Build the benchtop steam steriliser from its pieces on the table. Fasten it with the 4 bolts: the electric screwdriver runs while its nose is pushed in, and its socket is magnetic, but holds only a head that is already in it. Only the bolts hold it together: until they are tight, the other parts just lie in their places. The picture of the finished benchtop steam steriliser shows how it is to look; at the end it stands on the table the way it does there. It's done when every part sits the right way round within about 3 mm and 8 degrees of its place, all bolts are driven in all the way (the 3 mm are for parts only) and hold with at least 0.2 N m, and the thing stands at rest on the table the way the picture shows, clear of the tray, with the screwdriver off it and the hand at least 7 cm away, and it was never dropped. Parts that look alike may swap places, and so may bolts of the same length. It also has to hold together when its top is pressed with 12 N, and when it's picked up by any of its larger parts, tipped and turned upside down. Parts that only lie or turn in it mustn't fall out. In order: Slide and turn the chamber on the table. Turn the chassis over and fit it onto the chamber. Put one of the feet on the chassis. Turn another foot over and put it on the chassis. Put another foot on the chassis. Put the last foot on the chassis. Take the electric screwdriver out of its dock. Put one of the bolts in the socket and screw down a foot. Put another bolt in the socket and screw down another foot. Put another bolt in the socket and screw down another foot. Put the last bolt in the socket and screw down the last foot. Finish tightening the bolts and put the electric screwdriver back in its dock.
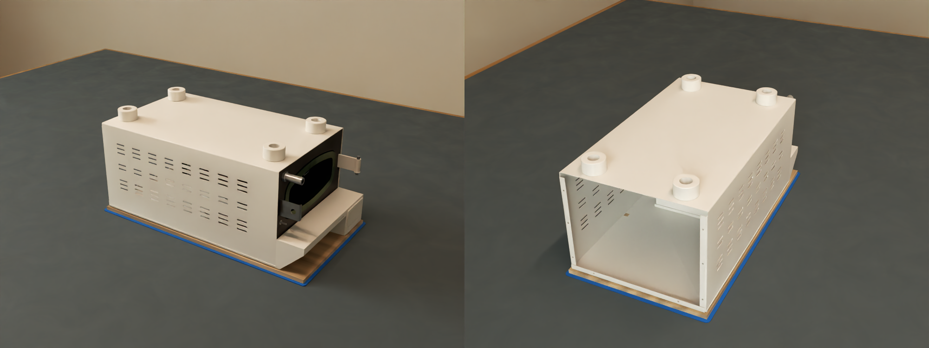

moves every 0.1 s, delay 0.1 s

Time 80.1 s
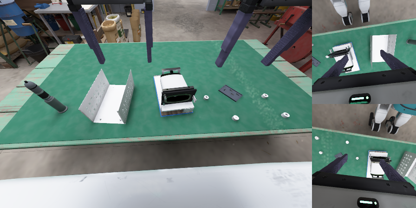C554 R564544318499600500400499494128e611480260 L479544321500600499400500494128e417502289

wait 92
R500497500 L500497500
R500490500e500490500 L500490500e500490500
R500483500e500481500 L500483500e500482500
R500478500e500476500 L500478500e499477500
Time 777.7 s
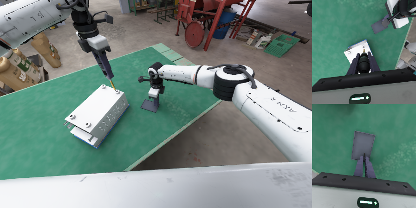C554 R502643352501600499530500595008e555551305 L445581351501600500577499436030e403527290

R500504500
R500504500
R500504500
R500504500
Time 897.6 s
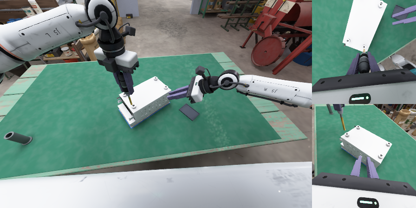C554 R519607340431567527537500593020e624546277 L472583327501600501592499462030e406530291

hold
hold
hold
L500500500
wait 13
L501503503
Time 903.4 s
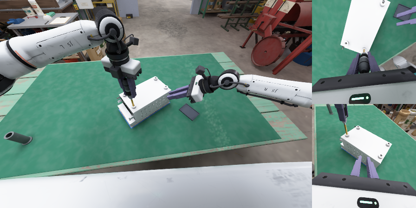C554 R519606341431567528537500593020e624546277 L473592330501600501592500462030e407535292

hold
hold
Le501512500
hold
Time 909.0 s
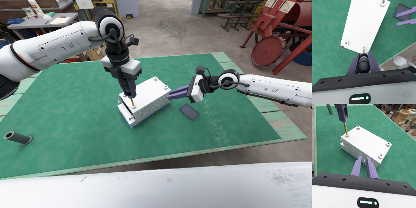C554 R519606341431567528537500593020e624546277 L473592330501600501592500462030e408537292

hold
hold
hold
hold
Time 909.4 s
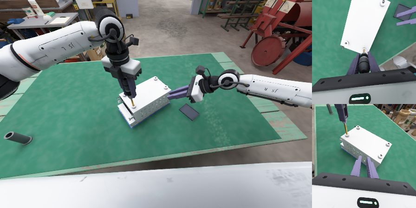C554 R519606341431567528537500593020e624546277 L473592330501600501592500462030e408537292

hold
hold
hold
hold
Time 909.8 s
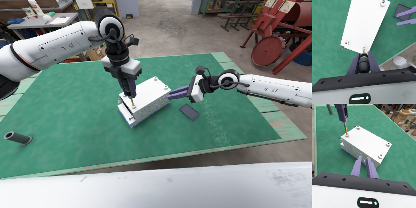C554 R519606341431567528537500593020e624546277 L473592330501600501592500462030e408537292

hold
hold
hold
hold
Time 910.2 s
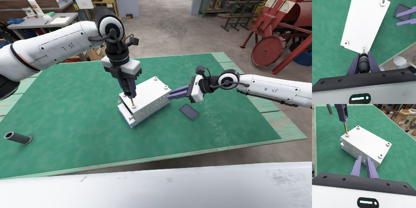C554 R519606341431567528537500593020e624546277 L473592330501600501592500462030e408537292

hold
hold
hold
hold
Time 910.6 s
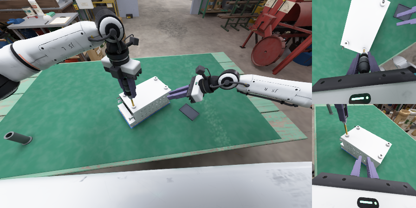C554 R519606341431567528537500593020e624546277 L473592330501600501592500462030e408537292

hold
L500504501
L500501501
L500499500
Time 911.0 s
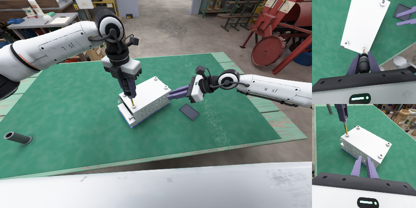C554 R519606341431567528537500593020e624546277 L473592330501600500592500462030e408537292

L500498500
L500494499
L500488499
L495484498
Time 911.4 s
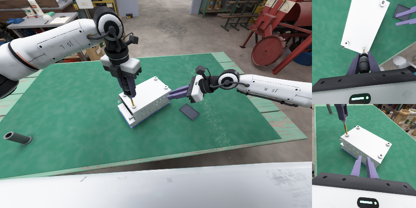C554 R519606340431567527537500593020e624546276 L473590329501600501592499462030e408535292

L486488496500501500500
L474493494500503500500
L462498491500504500500
L454500489500505500500
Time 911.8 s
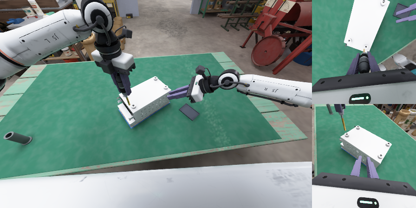C554 R519606341431567527537500593020e624546276 L464585327501600501591500459030e398534287

L451500489499505500500
L450499489499505501500
L450500489499505501500
L450500488500505501500
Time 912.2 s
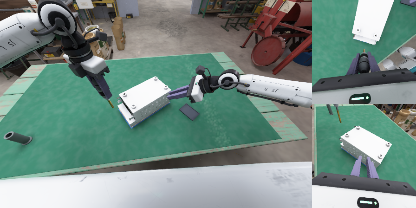C554 R519606341431567527537500593020e624546276 L443585322501600501588499452030e383535273

L450500487500505500500
L450501487499505500500
L451502488499505501500
L452501489500505501500
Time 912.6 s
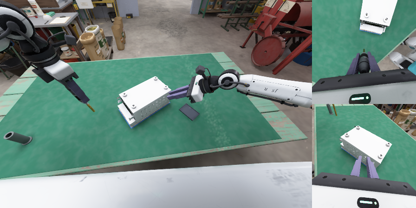C554 R519606341431567527537500593020e624546277 L420586317502600500584499445030e373535257

L452501489500505500500
L451501490500505500500
L450501490500505501500
L450501488500505501500
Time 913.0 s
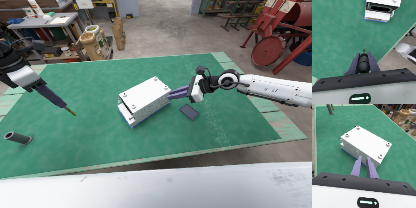C554 R520606341431567527537500593020e624546277 L399587312502600501579499439030e367535242

L450501487500505501500
L450502487500504501500
L450504488500504500500
L451505488500505500500
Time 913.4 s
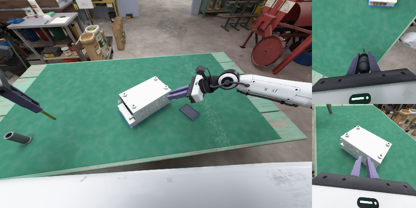C554 R519606341431567528537500593020e624546277 L377588306502600501575499433030e365534231

L451504488500505501500
L451503488500505501500
L451503487500505501500
L451503487500505501500
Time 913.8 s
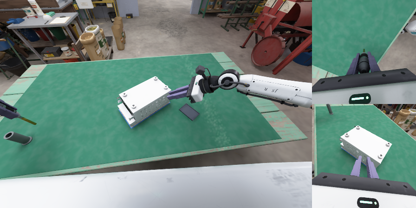C554 R519606341431567528537500593020e624546277 L355590301502600501569499428030e365533226

L451503488500505501500
L453503489500504501500
L455504490500504501500
L461503491500504501500
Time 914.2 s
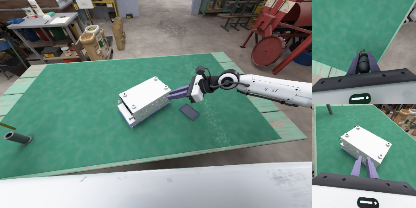C554 R520606341431567528537500593020e624546277 L333592295502600501564499423030e365534229

L472502493500503501500
L483500496500502501500
L493499499
hold
